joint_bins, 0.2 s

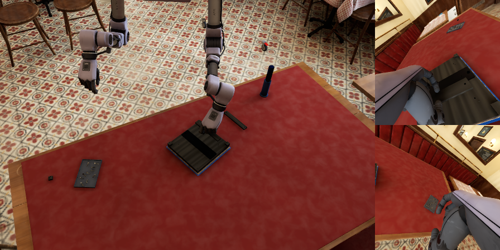R joints -1 6 127 5 -90 4, 440 -290 275, 0 0 -100, 100 0 0, 20, tips 15 22 109, 23 70 110, 5 43 74, -11 40 66, -27 37 60. L joints 7 2 86 22 -65 -37, 500 233 84, -3 2 -100, -84 54 3, 10, tips 15 -28 108, 22 -61 110, 5 -45 62, -12 -43 56, -28 -40 51. Torso joints 589. Base. Camera 1393 197 1205, -64 -5 -77, -7 100 0

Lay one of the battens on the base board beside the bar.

128 128 128 128 128 128 52 128 128 128 128 128 128 128 128 128 128 128 128 128 128 128 128 127 124 128 132 126 0 128 128 128 128 128 128 128 128 128 128 128 128 128 128 128 128 128 128 128
